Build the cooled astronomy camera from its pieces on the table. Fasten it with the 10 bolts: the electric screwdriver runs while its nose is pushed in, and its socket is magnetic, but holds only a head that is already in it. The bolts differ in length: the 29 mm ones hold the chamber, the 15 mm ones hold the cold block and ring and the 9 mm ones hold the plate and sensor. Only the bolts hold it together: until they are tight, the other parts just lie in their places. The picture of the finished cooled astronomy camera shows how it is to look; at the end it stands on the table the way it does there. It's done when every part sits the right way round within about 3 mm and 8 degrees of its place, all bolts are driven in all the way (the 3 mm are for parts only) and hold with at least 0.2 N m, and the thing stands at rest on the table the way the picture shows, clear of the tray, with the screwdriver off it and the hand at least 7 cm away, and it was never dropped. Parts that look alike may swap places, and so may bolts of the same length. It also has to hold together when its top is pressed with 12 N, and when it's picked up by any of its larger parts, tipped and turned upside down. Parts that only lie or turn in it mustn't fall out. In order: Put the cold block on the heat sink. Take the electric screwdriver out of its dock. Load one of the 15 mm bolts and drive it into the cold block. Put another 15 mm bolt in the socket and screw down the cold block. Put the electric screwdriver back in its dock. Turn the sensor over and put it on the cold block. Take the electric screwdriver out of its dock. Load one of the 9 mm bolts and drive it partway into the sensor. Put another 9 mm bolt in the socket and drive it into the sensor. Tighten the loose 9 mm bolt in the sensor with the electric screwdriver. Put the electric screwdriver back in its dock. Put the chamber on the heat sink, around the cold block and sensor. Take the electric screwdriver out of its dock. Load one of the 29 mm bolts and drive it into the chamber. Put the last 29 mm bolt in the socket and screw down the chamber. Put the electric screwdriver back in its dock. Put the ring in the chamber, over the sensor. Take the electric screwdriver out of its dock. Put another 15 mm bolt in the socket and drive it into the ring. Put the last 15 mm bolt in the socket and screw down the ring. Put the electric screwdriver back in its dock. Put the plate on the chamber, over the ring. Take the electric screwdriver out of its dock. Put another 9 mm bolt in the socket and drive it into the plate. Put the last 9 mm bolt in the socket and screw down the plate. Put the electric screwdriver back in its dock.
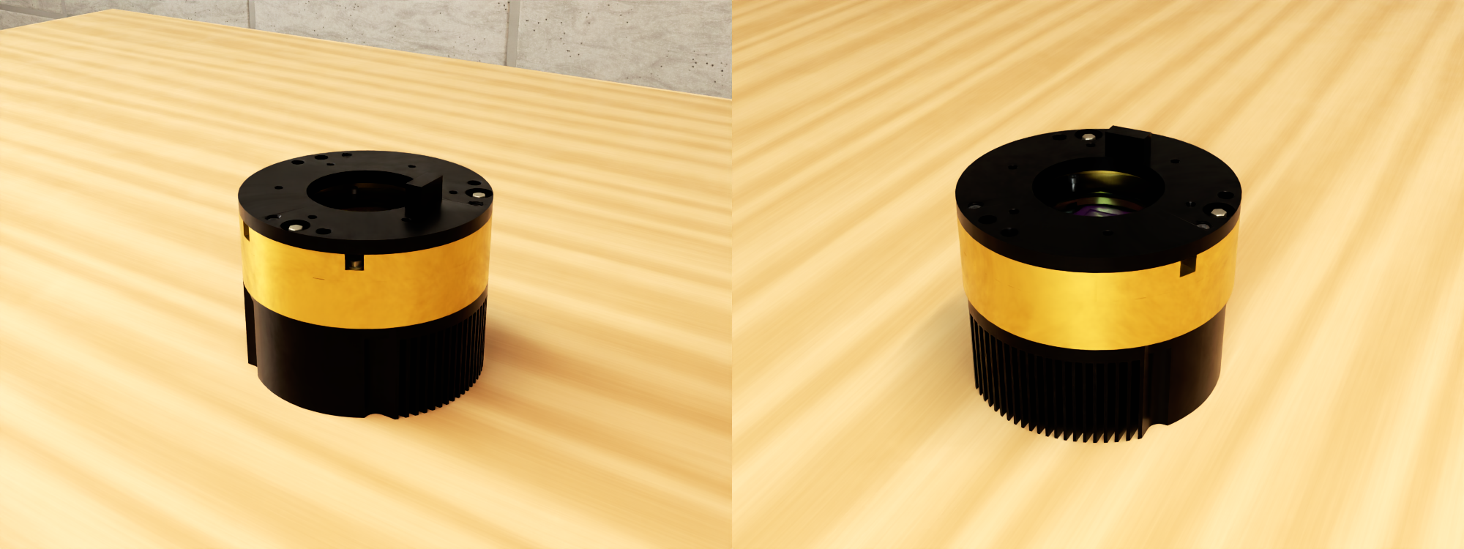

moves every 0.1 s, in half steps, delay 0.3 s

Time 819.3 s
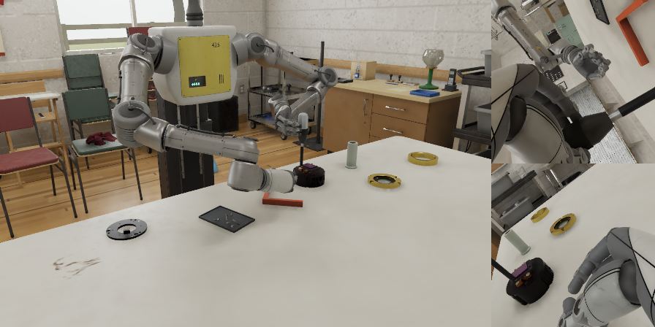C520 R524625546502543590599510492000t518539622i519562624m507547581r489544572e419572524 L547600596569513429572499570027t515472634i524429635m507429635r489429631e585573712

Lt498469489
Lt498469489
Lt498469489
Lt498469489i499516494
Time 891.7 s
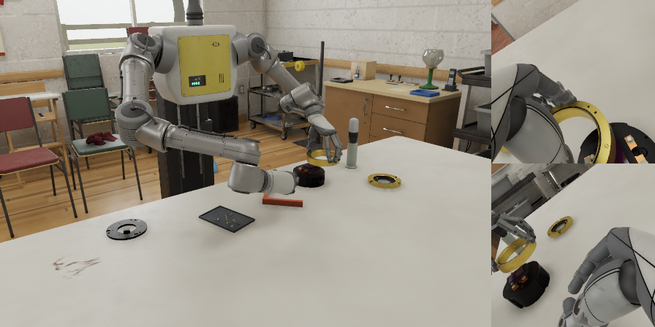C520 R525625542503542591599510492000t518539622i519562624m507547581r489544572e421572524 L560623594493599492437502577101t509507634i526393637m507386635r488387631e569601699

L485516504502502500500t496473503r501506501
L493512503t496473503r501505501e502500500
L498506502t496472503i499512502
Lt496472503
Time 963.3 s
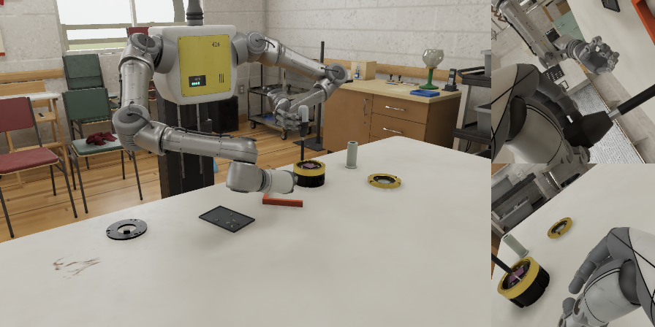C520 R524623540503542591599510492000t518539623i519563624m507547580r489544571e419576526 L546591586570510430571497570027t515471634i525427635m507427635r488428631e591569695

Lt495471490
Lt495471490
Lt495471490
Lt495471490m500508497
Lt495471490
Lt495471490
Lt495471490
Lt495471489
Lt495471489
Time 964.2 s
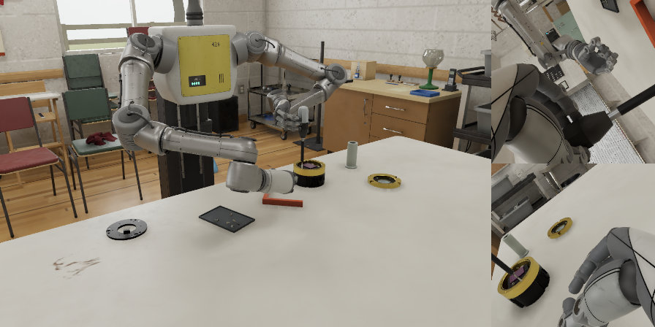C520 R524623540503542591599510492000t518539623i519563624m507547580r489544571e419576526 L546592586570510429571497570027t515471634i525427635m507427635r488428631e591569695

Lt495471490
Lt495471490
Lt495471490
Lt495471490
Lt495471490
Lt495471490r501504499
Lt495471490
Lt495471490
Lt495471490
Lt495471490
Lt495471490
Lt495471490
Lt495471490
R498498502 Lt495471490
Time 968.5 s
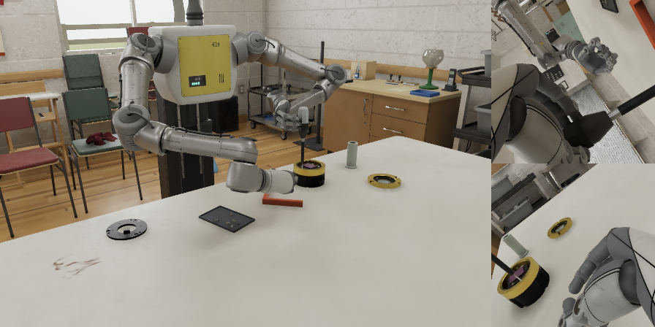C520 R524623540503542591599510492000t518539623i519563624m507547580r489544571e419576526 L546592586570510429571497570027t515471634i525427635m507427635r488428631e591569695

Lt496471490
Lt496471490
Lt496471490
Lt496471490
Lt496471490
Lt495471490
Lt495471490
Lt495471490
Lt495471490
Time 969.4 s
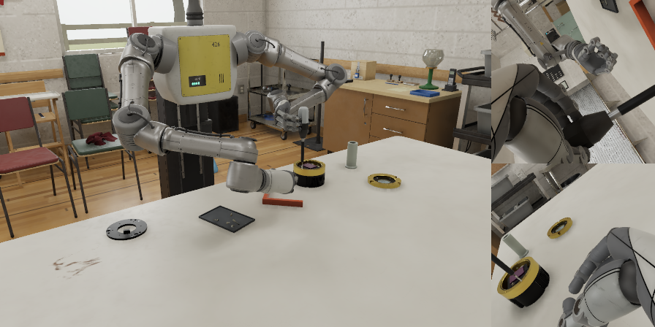C520 R524623540503542591599510492000t518539623i519563624m507547580r489544571e419576526 L546592586570510429571497570027t515471634i525427635m507427635r488428631e591569695

Lt495471490
Lt495471490
Lt495471490
Lt495471490
Lt495471490i499517494
Lt495471490
Lt495471490
Lt495471490i498516495m499508497
Lt496471490
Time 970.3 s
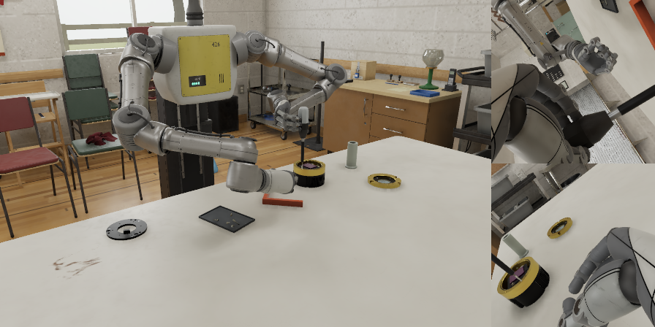C520 R524623540503542591599510492000t518539623i519563624m507547580r489544571e419576526 L546592586570510429571497570027t515471634i526428635m507427635r488428631e591569695

Lt496471490
Lt496471490
Lt496471490
Lt496471490
Lt496471490
Lt496471490r501505499
Lt496471490
Lt496471490
Lt496471490
L496498501t496471490
L496500501t496471490
L498504502t496471490
L498506502t496471490
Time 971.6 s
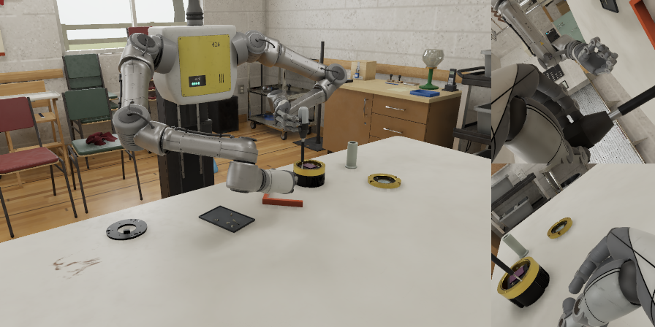C520 R524623540503542591599510492000t518539623i519563624m507547580r489544571e419576526 L546592586570510429571497570027t515471634i526428635m507428635r489428631e591569695

L498508502t496471490
L498508502t496471490
L498506502t496471490
L498504502t496471490
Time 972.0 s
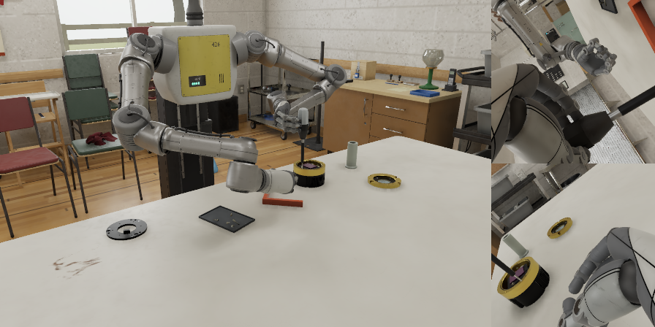C520 R524623540503542591599510492000t518539623i519563624m507547580r489544571e419576526 L546593586570510429571497570027t515471634i526428635m507428635r489428631e591570695

L498506502t496471490
L498508502t496471490
L498508502t496471490
L498508502t496471490
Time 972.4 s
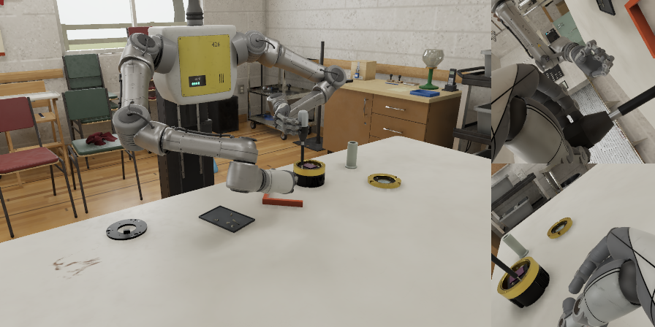C520 R524623540503542591599510492000t518539623i519563624m507547580r489544571e419576526 L546595586570510429571497570027t515471634i526428635m507428635r489428631e590571696

L498506502t496471490
L498506502t496471490
Lt497471490
Lt497471490
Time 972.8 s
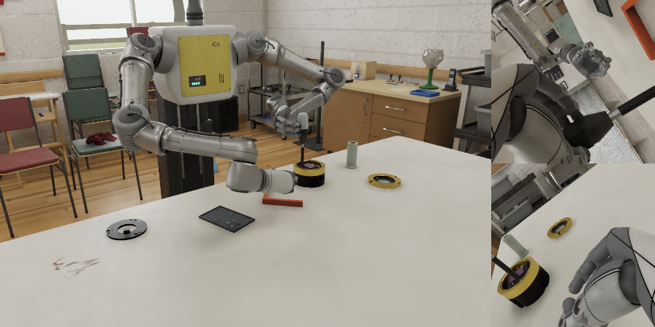C520 R524623540503542591599510492000t518539623i519563624m507547580r489544571e419576526 L546597586570510429571497570027t515471634i526428635m507428634r489428631e590572696

Lt497471490
Lt497471490
L500504502t497471490
Lt497471490
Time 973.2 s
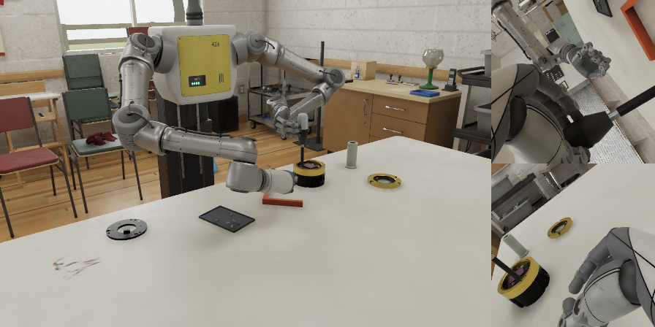C520 R524623540503542591599510492000t518539623i519563624m507547580r489544571e419576526 L546598586570510429571497570027t515471634i526428635m507428634r489428631e590572696

Lt497471490
Lt497471490
Lt497471490
Lt497471490
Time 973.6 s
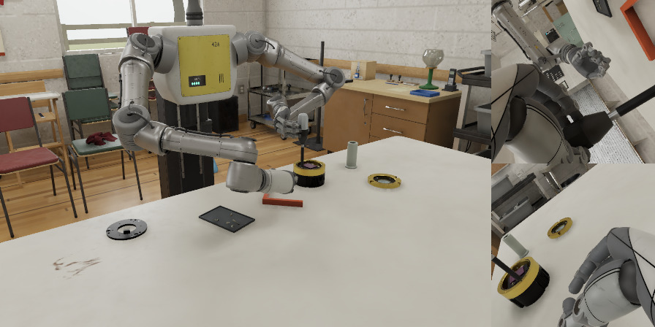C520 R524623540503542591599510492000t518539623i519563624m507547580r489544571e419576526 L546598586570510429571497570027t515471634i526428635m507428634r489428631e590572696

L498504502t497471490
Lt497471490
Lt497471490
L500504500t497471490
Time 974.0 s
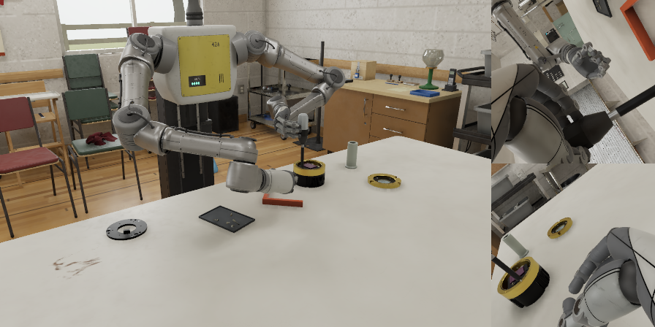C520 R524623540503542591599510492000t518539623i519563624m507547580r489544571e419576526 L546598586570510429571497570027t515471634i526428635m507428634r489428631e590572696

Lt497471490
L500504502t497471490
Lt497471490
L498504502t497471490
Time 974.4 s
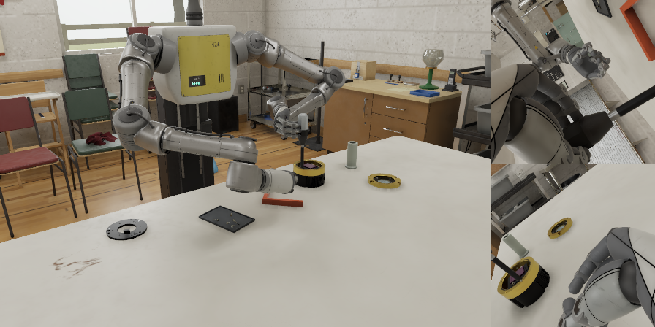C520 R524623540503542591599510492000t518539623i519563624m507547580r489544571e419576526 L546598586570510429571497570027t515471634i526428635m507428634r489428631e590572696

Lt497471490i497516495
Lt497471490
Lt497471490
Lt497471491i499517495
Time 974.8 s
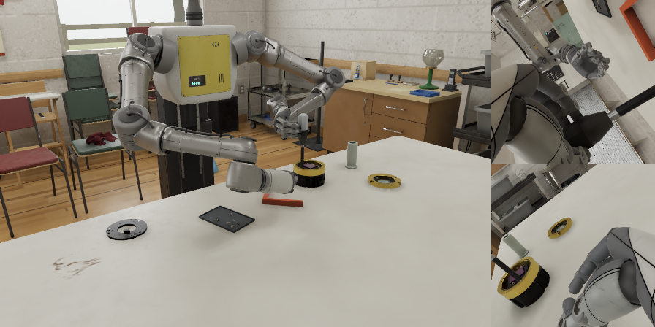C520 R524623540503542591599510492000t518539623i519563624m507547580r489544571e419576526 L546598586570510429571497570027t515471634i526428635m507428634r489428631e589572696

Lt497471491e503496492
L498504502t497471490
Lt497470490i498516495m500507498
L500504502t498470490
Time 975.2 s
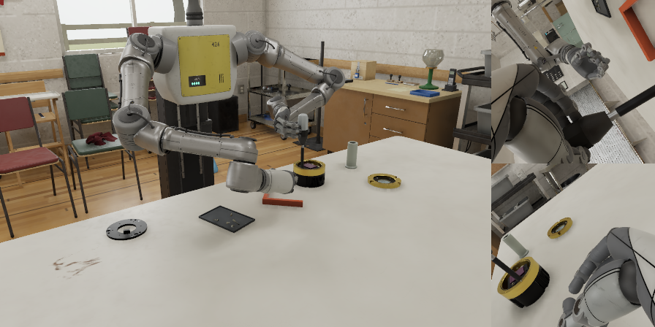C520 R524623540503542591599510492000t518539623i519563624m507547580r489544571e419576526 L546598586570510429571497570027t515471634i525428635m507428634r489428631e590572696

Lt498470490
L500504502t498470490
Lt498470490
Lt498470490
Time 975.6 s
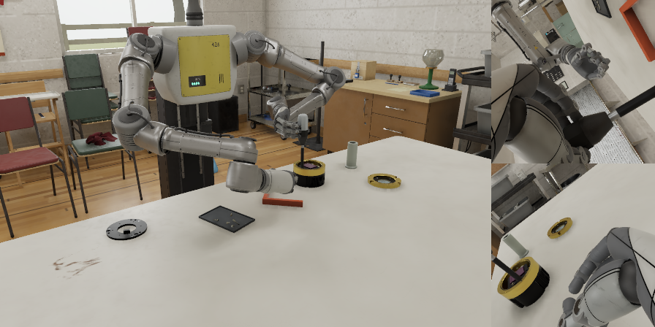C520 R524623540503542591599510492000t518539623i519563624m507547580r489544571e419576526 L546598586570510429571497570027t515472634i525428635m507428635r489429631e590572696

Lt498470490
L500504502t498470490
Lt498470490r499505498
Lt498470490
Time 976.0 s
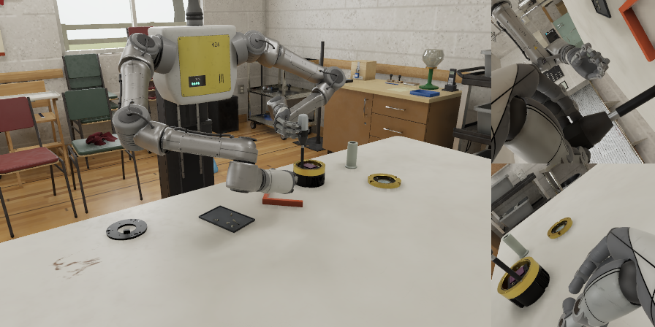C520 R524623540503542591599510492000t518539623i519563624m507547580r489544571e419576526 L546598586570510429571497570027t515472634i525428635m507428635r489429631e590572696

Lt498470490
Lt498470490r500504499
Lt498470490
L498504502t498470490
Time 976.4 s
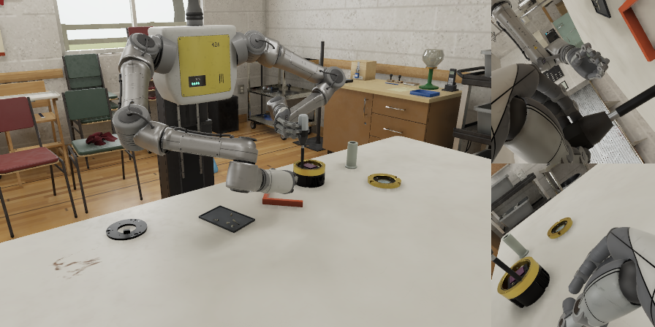C520 R524623540503542591599510492000t518539623i519563624m507547580r489544571e419576526 L546599586570510429571497570027t515472634i525428635m507428635r488429631e590572696

Lt498470490
Lt498470490
Lt497470490
Lt497470490
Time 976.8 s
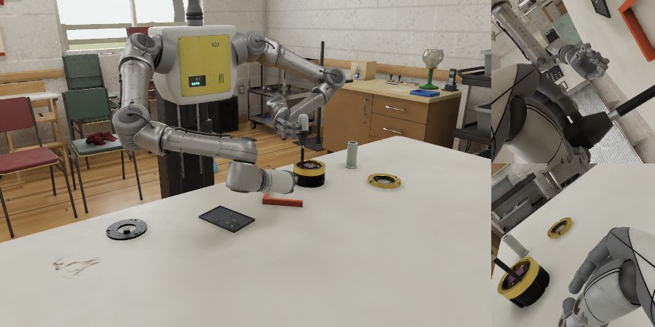C520 R524623540503542591599510492000t518539623i519563624m507547580r489544571e419576526 L546599586570510429571497570027t515472634i525428635m507428635r488429631e590572696

Lt497470490
Lt497470490
Lt497470490
Lt497470490
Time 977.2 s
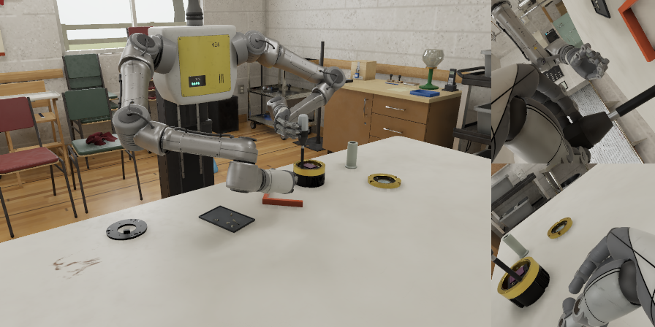C520 R524623540503542591599510492000t518539623i519563624m507547580r489544571e419576526 L546599586570510429571497570027t515472634i525428635m507428635r488429631e590572696

Lt497470490
Lt497470490
Lt497470490
Lt497470490
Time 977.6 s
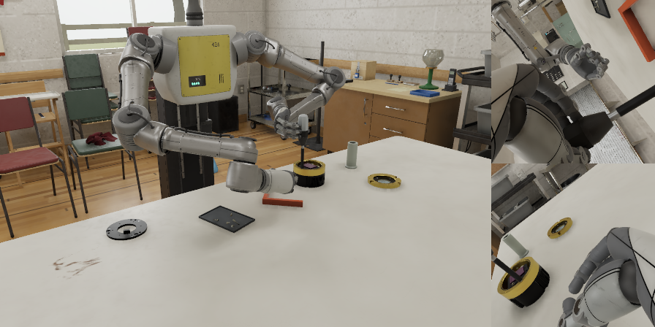C520 R524623540503542591599510492000t518539623i519563624m507547580r489544571e419576526 L546599586570510429571497570027t515472634i525428635m507428635r488429631e590572696

Lt497470490
Lt497470490
Lt497470489r501504499
Lt497470489
Lt497470490
Lt497470490
Lt497470490
Lt497470490
Lt497470490
Lt497470490
Lt497470490
Lt497470490
Lt497470490
Lt497470490
Lt497470490
Lt497470490
Lt497470490
Lt497470489
Lt497470489
Lt497470490
Lt497470490
Lt497470490
Lt497470490
L500504502t497470490
L500506502t497470489
Lt497470489
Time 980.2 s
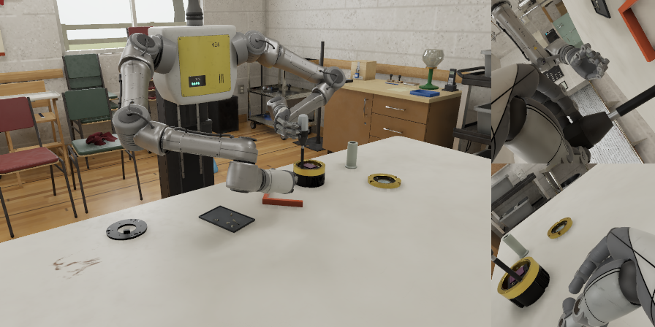C520 R524623540503542591599510492000t518539623i519563624m507547580r489544571e419576526 L546599586570510429571497570027t515471634i525428635m507428635r489428631e590572696

Lt497470490
L498504500t497470490
L498506500t497470490
Lt497470490
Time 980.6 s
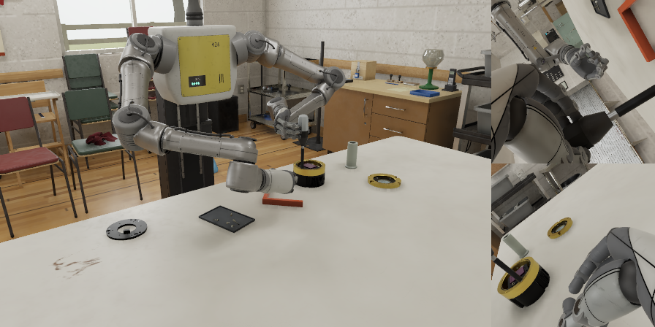C520 R524623540503542591599510492000t518539623i519563624m507547580r489544571e419576526 L546599587570510429571497570027t515471634i525428635m507428635r489428631e590572696

Lt497470490
Lt497470489
Lt497470489
Lt497470489
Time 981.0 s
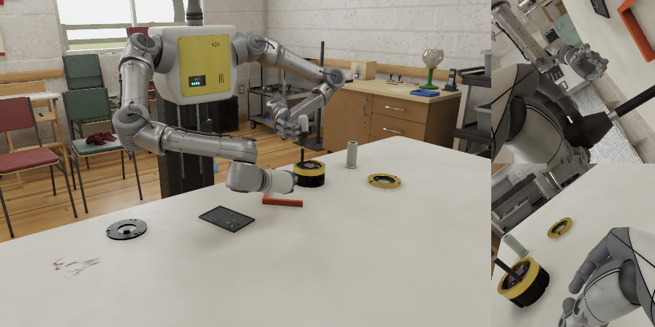C520 R524623540503542591599510492000t518539623i519563624m507547580r489544571e419576526 L546599586570510429571497570027t515471634i525428635m507428635r489428631e590572696

Lt497470490
Lt497470490
Lt497470490e452562561
Lt497470490
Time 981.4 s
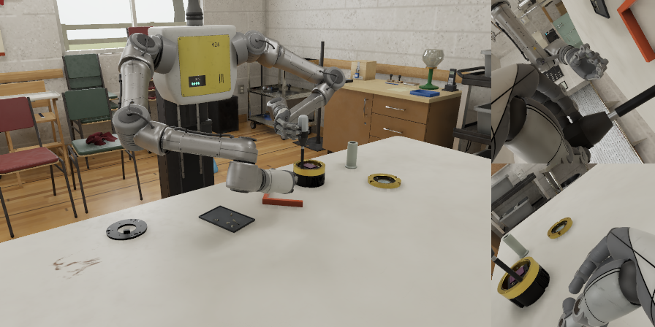C520 R524623540503542591599510492000t518539623i519563624m507547580r489544571e419576526 L546599586570510429571497570027t515471634i525428635m507428635r489428631e590572696

L501504508t497470489i499515495
Lt497470489
L500506500t497470490
Lt497470490
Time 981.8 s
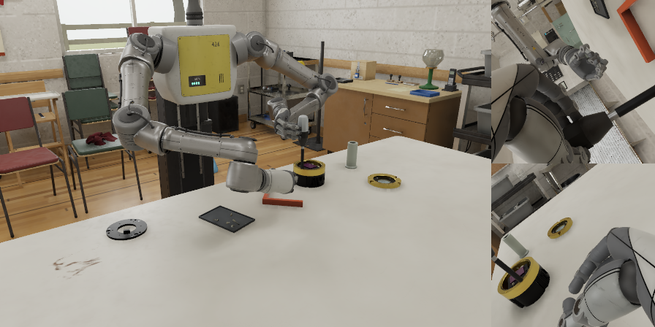C520 R524623540503542591599510492000t518539623i519563624m507547580r489544571e419576526 L546599586570510429571497570027t515471634i525428635m507428635r489428631e584580703

Lt496472491i498518495m500509497r500506498
Lt496472491
L498506502t497471490i498516495
Lt497469490m499507498r500504499
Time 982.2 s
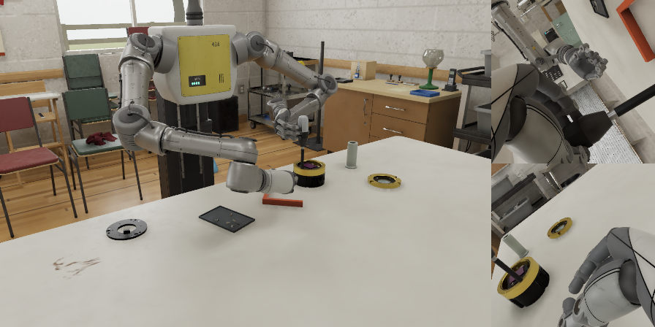C520 R524623540503542591599510492000t518539623i519563624m507547580r489544571e419576526 L546600586570510430571497570027t515471634i525427635m507427635r489428631e583580704

Lt497469489
Lt497469489
L500504502t497469489
Lt497469489e469536530
Lt497469489m500507497
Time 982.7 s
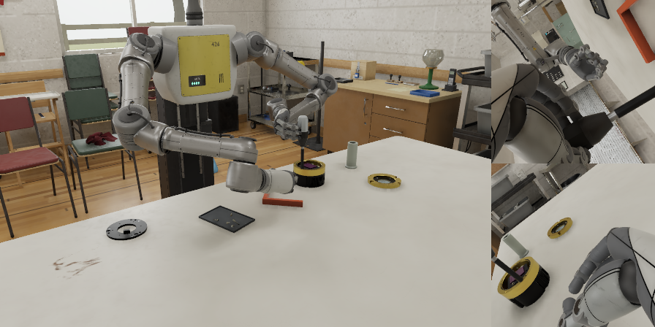C520 R524623540503542591599510492000t518539623i519563624m507547580r489544571e419576526 L546600586570510429571497570027t515472634i525428635m506428635r489429631e583580704

L499502504t497469489
L500498502t497470489
L500494500t497470490
L500488502t497470490
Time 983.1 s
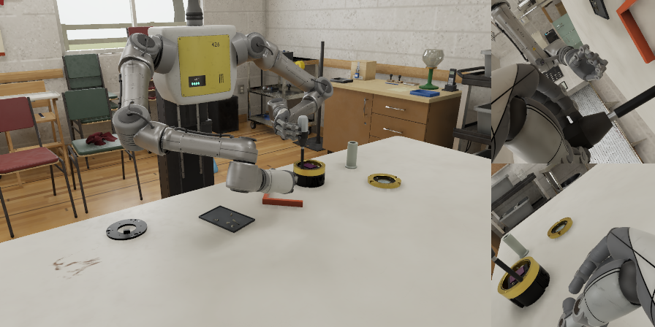C520 R524623540503542591599510492000t518539623i519563624m507547580r489544571e419576526 L546600586570510429571497570027t515472634i525428635m506428635r489428631e579585707

L498482502t497470490
L498478502t497470490
L498478502t497470490
L498482502t497470490
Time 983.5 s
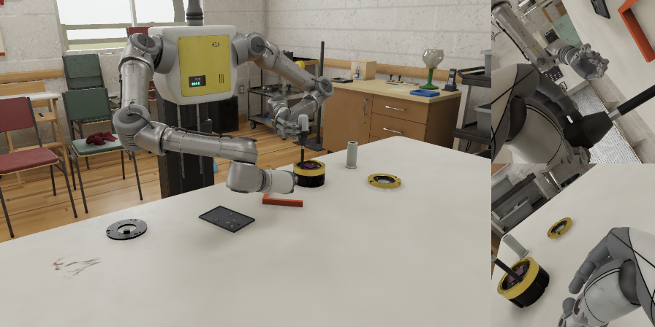C520 R524623540503542591599510492000t518539623i519563624m507547580r489544571e419576526 L546599587570511429571497570027t515471634i525428635m507428635r489428631e580584707

Lt497470490
Lt497470490
Lt497470490
Lt497470490
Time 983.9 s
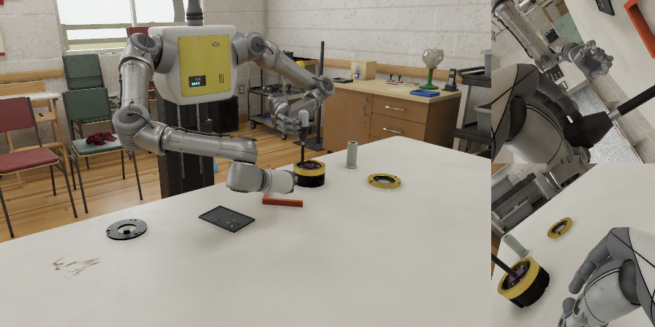C520 R524623540503542591599510492000t518539623i519563624m507547580r489544571e419576526 L546595586570511429571497570027t515471634i525428635m507428635r489428631e581583707

Lt497470490
Lt497470490
Lt497470490
Lt497470490
Lt497470489
Lt497470489
Lt497470490
Lt497470490
Lt497470490
Lt497470490
Lt497470490
Lt497470490
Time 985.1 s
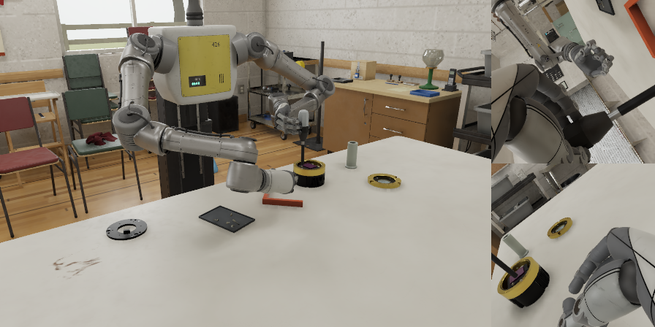C520 R524623540503542591599510492000t518539623i519563624m507547580r489544571e419576526 L546595586570510429571497570027t515471634i525428635m507428635r489428631e581583707

Lt497470490
Lt497470489
Lt497470489
Lt497470490
Lt497470490
Lt497470490
Lt497470490
Lt497470490
Lt497470490
Lt497470489
Lt497470489
Lt497470490
Lt497470490
Lt497470490
Lt497470490
Lt497470490
Lt497470489
Lt497470489
Lt497470489
Lt497470490
Lt496470490
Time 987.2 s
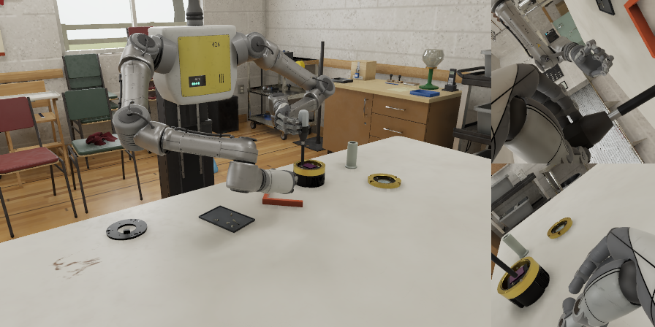C520 R524623540503542591599510492000t518539623i519563624m507547580r489544571e419576526 L546595586570510429571497570027t515471634i525428635m507428635r489428631e581583707

Lt496470490
Lt496470490
Lt496470490
Lt497470489
Lt497470489
Lt496470490
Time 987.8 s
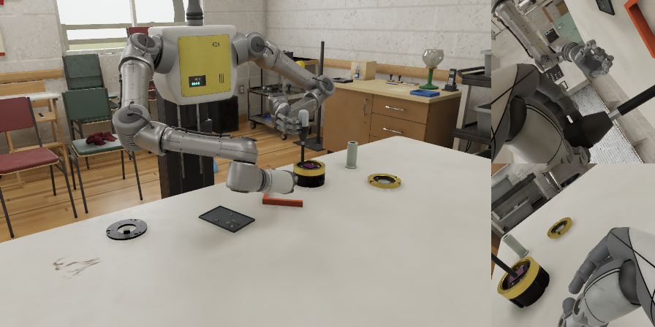C520 R524623540503542591599510492000t518539623i519563624m507547580r489544571e419576526 L546595586570510429571497570027t515471634i525428635m507428635r489428631e581583707

Lt496470490
Lt496470490
Lt496470490
Lt496470490
Lt496470489
Lt496470489
Lt496470489
Lt496470490
Lt496470490
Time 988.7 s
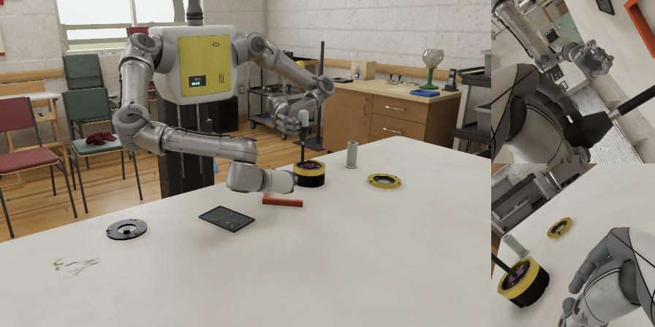C520 R524623540503542591599510492000t518539623i519563624m507547580r489544571e419576526 L546595586570510429571497570027t515471634i525428635m507428635r489428631e581583707

Lt496470490
Lt496470490
Lt496470490m500507498
Lt496470489
Lt496470489
Lt496470489
Lt496470489
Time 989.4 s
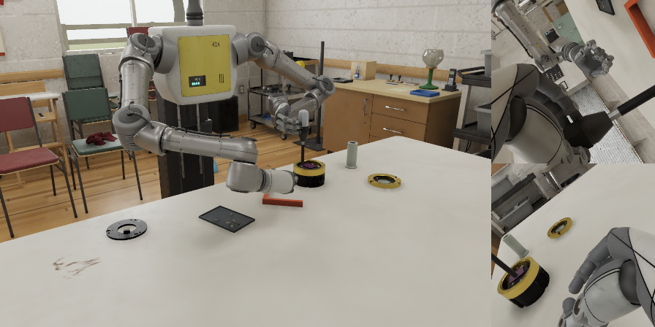C520 R524623540503542591599510492000t518539623i519563624m507547580r489544571e419576526 L546595586570510429571497570027t515471634i525428635m507428635r489428631e581583707

Lt496470490
Lt496470490
Lt496470490
Lt496470489
